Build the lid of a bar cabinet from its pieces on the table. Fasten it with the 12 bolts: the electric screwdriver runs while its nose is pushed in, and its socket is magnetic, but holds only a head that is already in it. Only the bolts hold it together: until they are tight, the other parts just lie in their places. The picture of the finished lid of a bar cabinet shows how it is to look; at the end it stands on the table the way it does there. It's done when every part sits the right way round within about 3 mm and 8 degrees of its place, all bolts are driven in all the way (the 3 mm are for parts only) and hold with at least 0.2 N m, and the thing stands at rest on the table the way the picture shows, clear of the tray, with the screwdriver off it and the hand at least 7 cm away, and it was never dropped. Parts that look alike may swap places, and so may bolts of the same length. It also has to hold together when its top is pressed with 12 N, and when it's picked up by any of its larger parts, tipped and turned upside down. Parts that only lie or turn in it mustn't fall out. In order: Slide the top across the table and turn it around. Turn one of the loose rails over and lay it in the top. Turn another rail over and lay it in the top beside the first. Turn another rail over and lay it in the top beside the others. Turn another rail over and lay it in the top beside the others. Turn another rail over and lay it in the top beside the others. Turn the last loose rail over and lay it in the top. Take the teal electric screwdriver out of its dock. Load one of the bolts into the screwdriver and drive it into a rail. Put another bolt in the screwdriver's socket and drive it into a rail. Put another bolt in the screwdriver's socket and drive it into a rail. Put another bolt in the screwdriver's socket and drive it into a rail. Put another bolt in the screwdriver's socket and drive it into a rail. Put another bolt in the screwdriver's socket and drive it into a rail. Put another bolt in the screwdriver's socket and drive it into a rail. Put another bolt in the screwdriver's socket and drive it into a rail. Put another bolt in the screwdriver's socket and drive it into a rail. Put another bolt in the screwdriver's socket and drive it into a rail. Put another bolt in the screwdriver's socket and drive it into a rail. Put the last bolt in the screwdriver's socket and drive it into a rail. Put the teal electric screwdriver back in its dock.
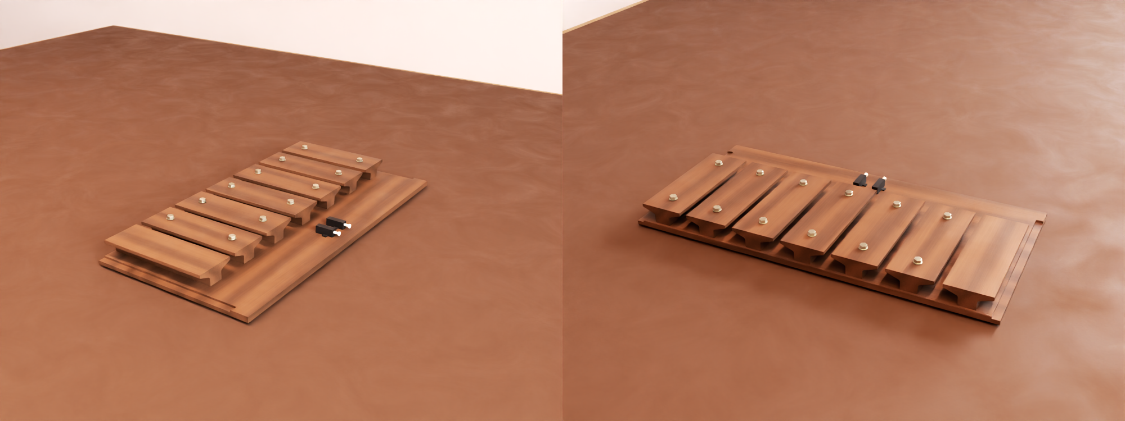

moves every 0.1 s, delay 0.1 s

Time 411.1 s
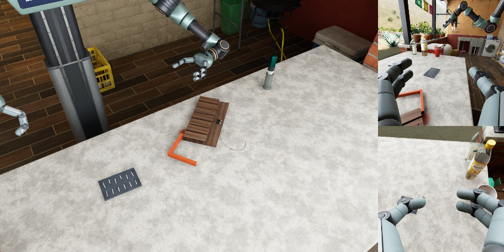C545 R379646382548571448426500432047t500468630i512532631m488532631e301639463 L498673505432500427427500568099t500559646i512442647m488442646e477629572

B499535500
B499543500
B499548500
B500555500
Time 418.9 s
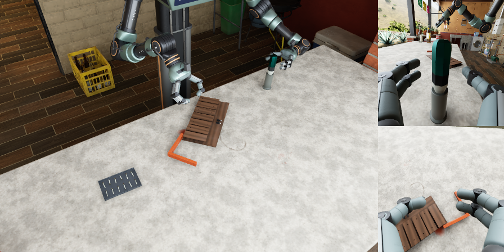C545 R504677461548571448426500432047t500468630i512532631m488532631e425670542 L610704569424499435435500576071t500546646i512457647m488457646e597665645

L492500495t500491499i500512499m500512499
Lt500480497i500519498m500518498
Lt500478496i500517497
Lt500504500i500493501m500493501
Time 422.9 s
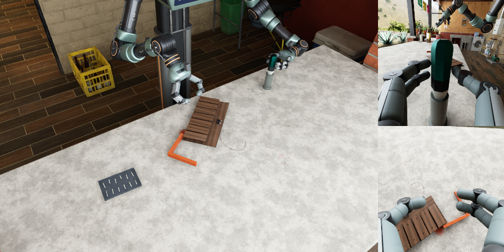C545 R504677462548571448426500432047t500468630i512532631m488532631e425670542 L607705567424499435435500576034t500526645i512476647m488475647e595666645

Lt500501500i500501499m500505500
Lt500496499i500505498m500503499
Lt500485495i500513496m500510497
Lt500474489i500520493m500518493
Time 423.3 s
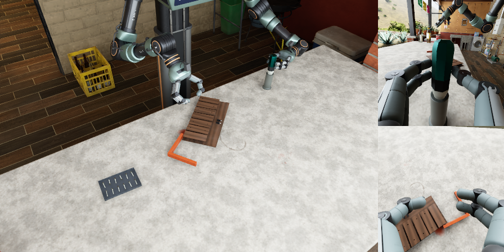C545 R504677462548571448426500432047t500468630i512532631m488532631e425670542 L607705567424499435435500576032t500526646i512478647m488477647e595666645

Lt500471487i500523491m500521492
Lt500471487m500521492
Li500523491
Lt500472488
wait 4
L499497501
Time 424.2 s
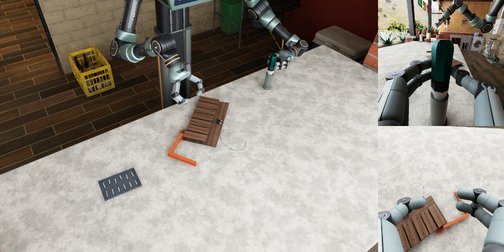C545 R504677462548571448426500432047t500468630i512532631m488532631e425670542 L607705567424499435435500576028t500523645i512479646m488478646e595666645

L500493501
L500486500
L500474500500500499500
L499463500
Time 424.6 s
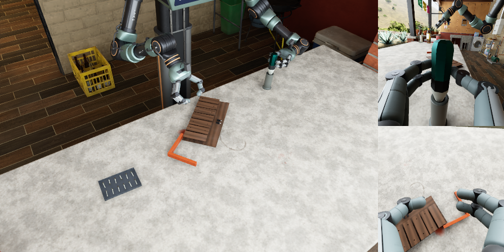C545 R504677461548571448426500432047t500468630i512532631m488532631e425670542 L607701567424500435435500576028t500523645i512479646m488478646e595665647

L499453502
L499448502
L498446499499500501500
L495447493499500503500
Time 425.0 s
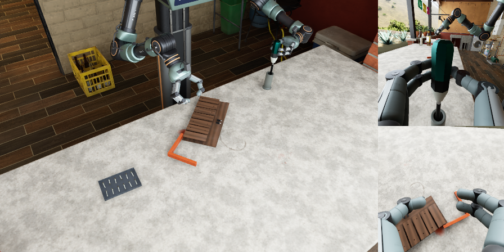C545 R504677462548571448426500432047t500468630i512532631m488532631e425670542 L607680567424500435435500576027t500523645i512479646m488478646e600656661

L491454481499499505500
L486464470498499508500
L482481462497499510500
L479494456497499511500
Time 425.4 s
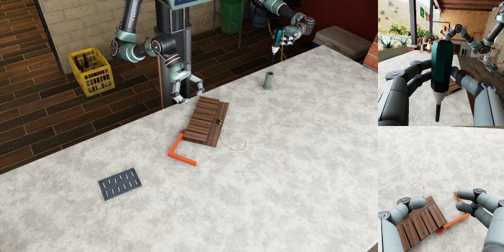C545 R504677462548571448426500432047t500468630i512532631m488532631e425670542 L604666558425493434435496575027t500523645i512479646m488478646e602655661

L477501451497499511500
L476503449498499511500
L477503450498499511500
L477503450498499511500
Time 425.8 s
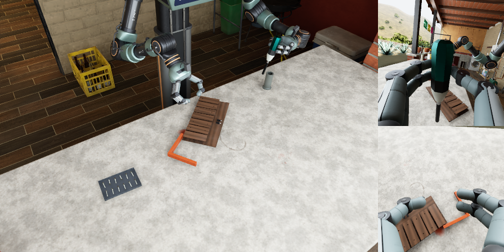C545 R504677461548571448426500432047t500468630i512532631m488532631e425671542 L595666538428479434435488575027t500523645i512479646m488478646e591669642

L477503452498500510500
L478504455498500509500
L482504460498500507500
L487503468499500505500
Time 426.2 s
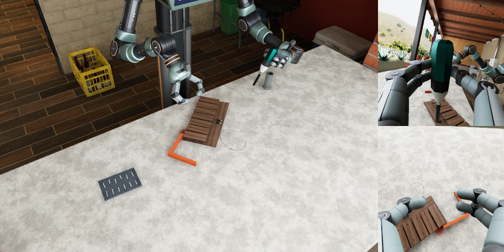C545 R504677461548571448426500432047t500468630i512532631m488532631e425670542 L585668516432466435438481576027t500523645i512479646m488478646e578673616

L491501479
L493500489500499501500
L497499497
hold
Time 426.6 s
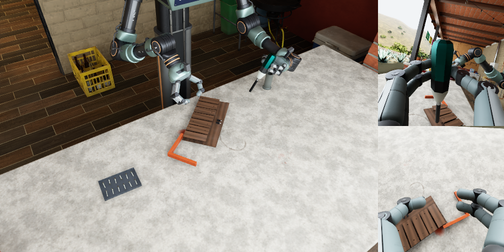C545 R504677461548571448426500432047t500468630i512532631m488532631e425670542 L582669509433464435438479576027t500523645i512479646m488478646e576673611

hold
hold
hold
hold
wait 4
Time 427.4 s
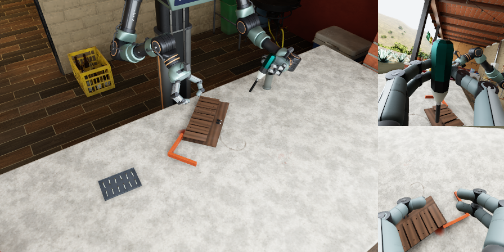C545 R504677461548571448426500432047t500468630i512532631m488532631e425670542 L582669509433464435438479575027t500523645i512479646m488478646e576673611

hold
L499498501
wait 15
Lm500521492
hold
hold
hold
Li500522492
hold
hold
hold
hold
hold
hold
hold
hold
hold
hold
hold
hold
Rt500499501
R499494501t500501500i500498499m500498499
R498491500500499501500t500505499i500495499m500495499
R494498498499496505500t500511496i500491497m500491497
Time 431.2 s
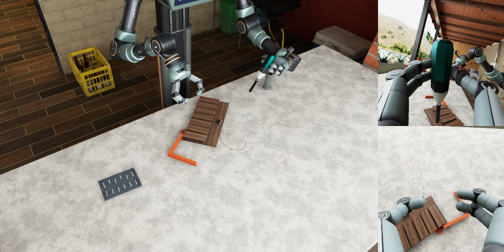C545 R504676461548571448426500432047t500468630i512531630m488531630e425670542 L582669509433464435438479575027t500523645i512479646m488478646e576673611

R490511494497491510500t500513495i500489497m500488497
R487526491495482519500t500515494i500487496m500487496
R487536489494473526500t500510497
R487541489495467530500t500508498i500492498m500492498
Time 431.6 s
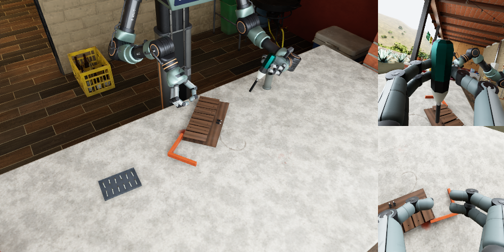C545 R499685458541579454447480418016t500484624i512517626m488517626e426669539 L582669509433464435438479575027t500523645i512479646m488478646e576673611

R486540491496465530500t500505500i500494500m500494500
R487536492497464528500t500506499i500493500m500493500
R487534492498462528500t500506499i500493500m500494500
R488533492500460526500t500507498i500493499m500493499
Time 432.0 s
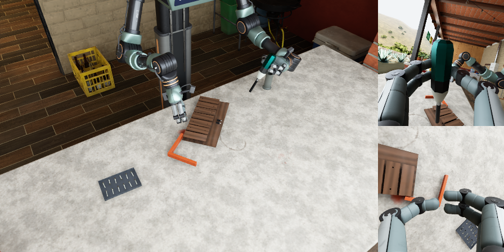C545 R494700454528590467498466406004t500490624i512511626m488511626e432670537 L582669509433464435438479575027t500523645i512479646m488478646e576673611

R488534493502460524500t500508498i500492498m500492498
R487536492504459522500t500506499i500494499m500493499
R487537491506460520500t500493506i500505505m500505505
R489536492506466516500t500492506
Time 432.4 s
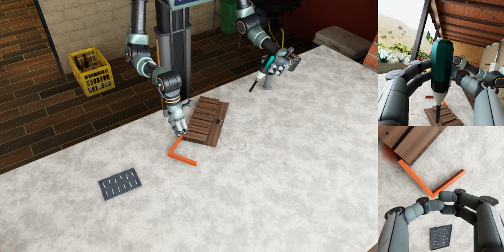C545 R488715451511598482559479422000t500496623i512504626m488504626e443670532 L582669509433464435438479575027t500523645i512479646m488478646e576673611

R491532494505474512500i500506504
R493523497503483507500
R495513498501490503500t500499501
R497506500500496501500
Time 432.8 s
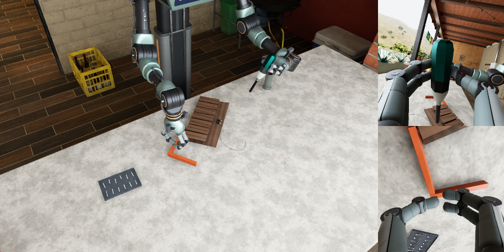C545 R484728448501600491584495447005t500488629i512511630m488510630e451667526 L582669509433464435438479575027t500523645i512479646m488478646e576673611

hold
hold
R500498501500500500500
hold
hold
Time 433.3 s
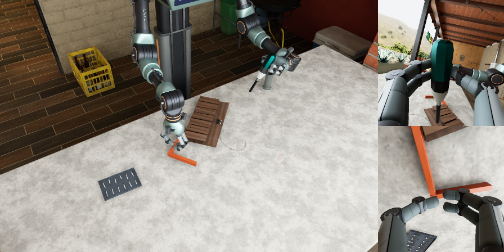C545 R484729448500600491585495447006t500488629i512511630m488511630e451667526 L582669509433464435438479575027t500523645i512479646m488478646e576673611

B500497500
B500488501
B500475501
B500462502
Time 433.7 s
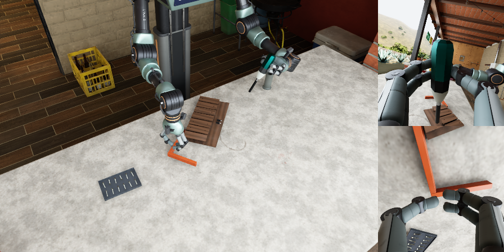C545 R483728447500600491585495448006t500488629i512511630m488511630e450667525 L581669508433463435438479575027t500523645i512479646m488478646e575673610

L494498498500500500500 B500450502
B500441502
B499437502
L499498501 B499433503
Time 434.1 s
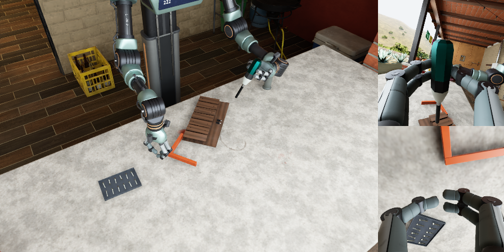C545 R462729433500600491585495448006t500488629i512511630m488511630e428667511 L559669495434464435437479575027t500523645i512479646m488478646e553673597

B500433504
B500433503
B500438503
B500445502
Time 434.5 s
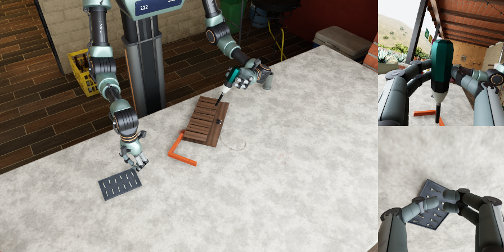C545 R443729421500600491586495449006t500488629i512511630m488511630e411667500 L540669483434464434437479574027t500523645i512479646m488478646e535673587

B500456502
B500466501
B500478501
hold
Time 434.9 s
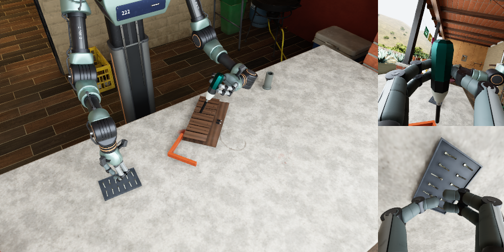C545 R429729411501600491586495449006t500488629i512511630m488511630e395667489 L525669474435464434436479574027t500523645i512479646m488478646e519673577

hold
hold
hold
hold
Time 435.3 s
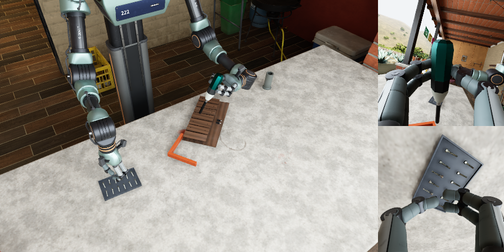C545 R429729411500600491586495449006t500488629i512511630m488511630e394667488 L525669474435463434436479574027t500523645i512479646m488478646e517673575

hold
hold
hold
hold
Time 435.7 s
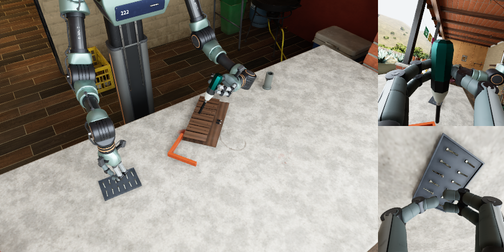C545 R428729410501600491586495449006t500488629i512511630m488511630e393667488 L524669474435464434436479574027t500523645i512479646m488478646e517673575

hold
hold
hold
hold
hold
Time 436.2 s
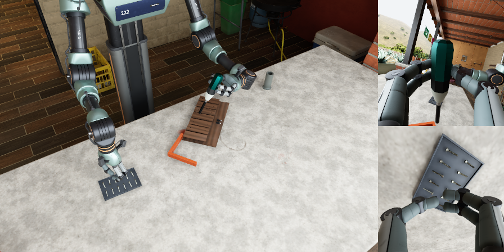C545 R428729411501600491586495449006t500488629i512511630m488511630e393667488 L525669474435464434436479574027t500523645i512479646m488478646e517673575

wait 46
R499500501
R499502501
R498506501500501500500
R497510501
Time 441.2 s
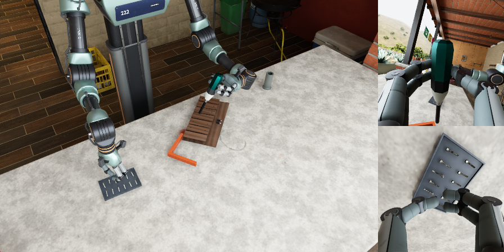C545 R428730410500600491586495449006t500488629i512511630m488511630e394667488 L525669474435464434436479574027t500523645i512479646m488478646e517673575

R497514502500502500500
R496517502499502499500
R496517502
R496515502500501500500
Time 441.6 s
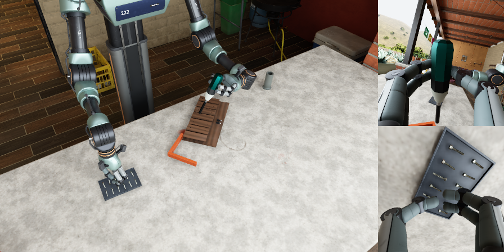C545 R427737411501600491585494447006t500488629i512511630m488511630e393667488 L525669474435464434436479574027t500523645i512479646m488478646e517673575

R499510501
R500506501
R500502501
hold
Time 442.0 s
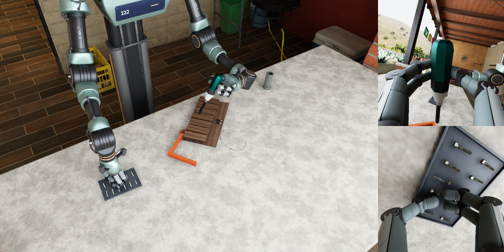C545 R426741411501600491584495446006t500488629i512511630m488511630e395667488 L525669474435464434436479574027t500523645i512479646m488478646e517673575

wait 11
R499499501
R499500502
hold
R500500502
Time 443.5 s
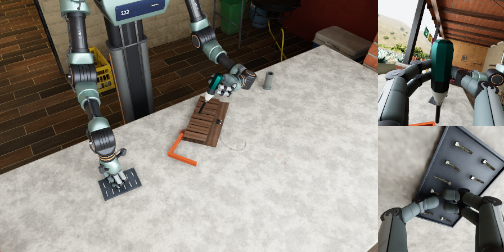C545 R426741411501600491584495446006t500488629i512511630m488511630e394667488 L525669474435464434436479574027t500523645i512479646m488478646e517673575

R500501502
hold
hold
Rt500502501i500498501m500498501
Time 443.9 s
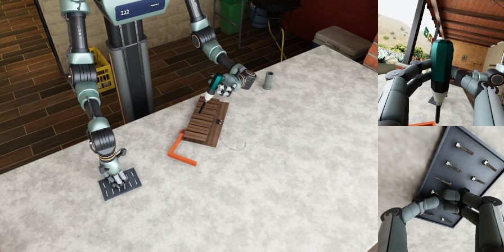C545 R426741411501600491584495446005t500488629i512511630m488511630e394667488 L525669474435464434436479574027t500523645i512479646m488478646e517673575

Rt500505501i500496501m500495501
Rm500495500
Rt500504500i500495500m500495499
Rt500500499i500499500m500498499
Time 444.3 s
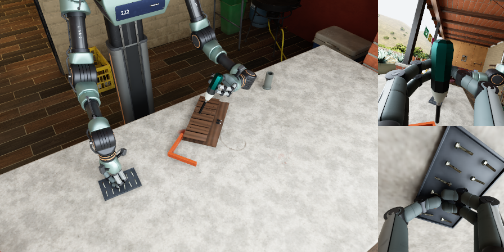C545 R426741411501600491584495446000t500493629i512507630m488507631e395667488 L525669474435464434436479574027t500523645i512479646m488478646e517673575

Rt500502498i500498499m500497498
Rt500504498i500497499m500496498
Rt500504498i500497499
Rm500498499
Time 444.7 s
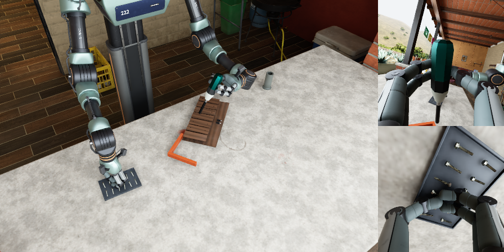C545 R426742411501600491584495446000t500495628i512505629m488504630e395667488 L525669474435464434436479574027t500523645i512479646m488478646e517673575

Rt500501499i500499500
hold
hold
hold
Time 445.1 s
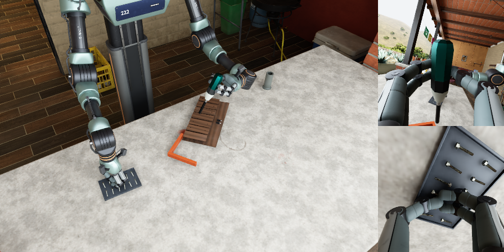C545 R426742411501600491584495446000t500495628i512505629m488504630e395667488 L525669474435464434436479574027t500523645i512479646m488478646e517673575

hold
hold
hold
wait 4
R499496501 Lt500472487
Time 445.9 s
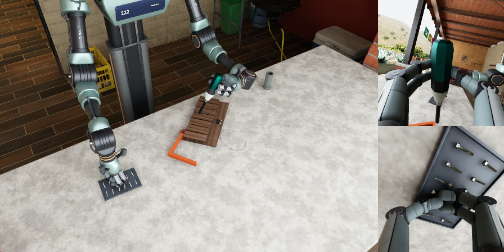C545 R426742411501600491584495446000t500494628i512505629m488504630e395667488 L525669474435464434436479574027t500523645i512479646m488478646e517673575

R500492501 L499497501
R503484504500502498500 L499496501
R508476508501505496500 L499494501
R517475515503511491500 L499493501
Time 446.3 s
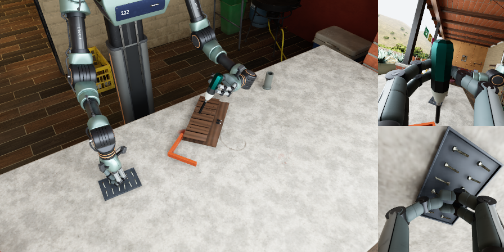C545 R428736413503600492582493444000t500494628i512505629m488504630e393668490 L525668474435464434436479574027t500523645i512479646m488478646e517673575

R527479523505519486500 L498492500
R533483529509526482500 L496493498
R534486531512529479500 L493494497
R533487530515531478500 L491495495
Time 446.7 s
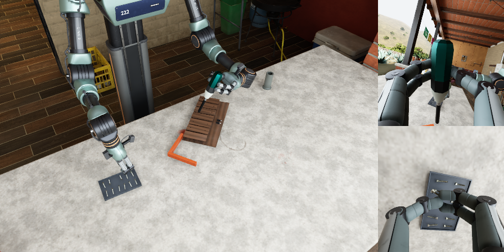C545 R439729421521598497561485423000t500494628i512505629m488504630e390670493 L524666473435464434436479574027t500523645i512479646m488478646e516673575

R530487529518531478500 L489495494500500501500
R529486527521529479500 L488494493499501501500
R530487527523528479500 L488495492499501501500
R530488527525527480500 L487496491499500501500
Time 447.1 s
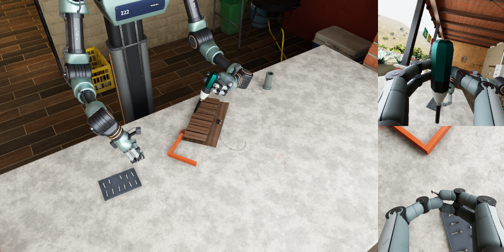C545 R454723435553584507514500401000t500494628i512505629m488504630e384673500 L519665469435462434437479575027t500523645i512479646m488478646e513673573

R529489528527525481500 L485498491499500502500
R531489530530524482500 L484500492
R533490532531522483500 L485503492500501501500
R536491533531519484500 L488505494
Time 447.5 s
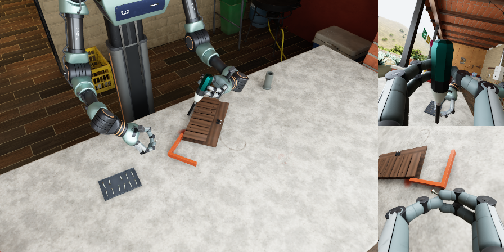C545 R468719447576563515485540409000t500494628i512504629m488504630e384675507 L513665465435461435438478575027t500523645i512479646m488478646e509673569

R536492532529515486500 L491506496
R534495527524511489500t500502499i500499499 L493507497
R528499519516506493500t500503499i500498499m500498499 L495507498499500501500
R522502512509503496500 L495507499
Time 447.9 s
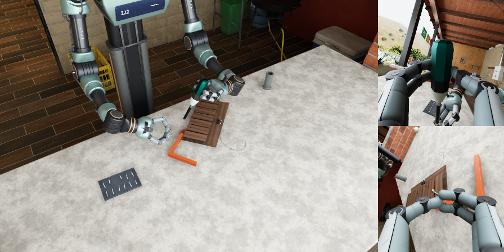C545 R481717457587545519480568430000t500495628i512504629m488504630e388677512 L510668464435461435438478575027t500523645i512479646m488478646e507673568

R515502507t500503498m500497499 L496505500
R507501503i500497499 L496503500
Rt500503498 L497502501
L498502501
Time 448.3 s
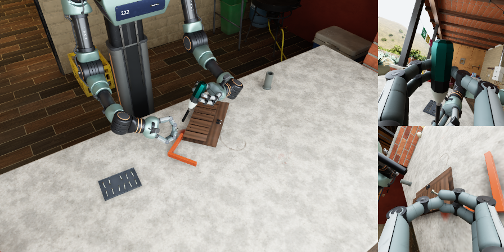C545 R486718459588542520481573434000t500495628i512504629m488503630e394678514 L509671463435460435438478576027t500523645i512479646m488478646e507672566

hold
L499499501
hold
hold
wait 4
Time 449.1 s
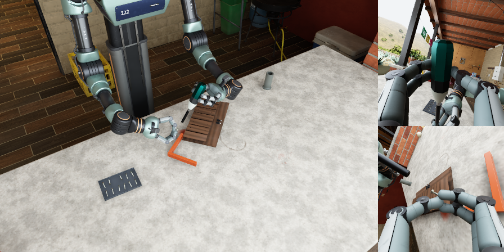C545 R486718459588542520481572434000t500495628i512504630m488503630e394678514 L508672463435460435438478576027t500523645i512479646m488478646e507672566

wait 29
R500499501500501500500 L499499501
R500499501499503500500 L498500501
R500499501497507499500 L497501501
R500499502495511499500 L496504502
R500499502493515498500 L495506502
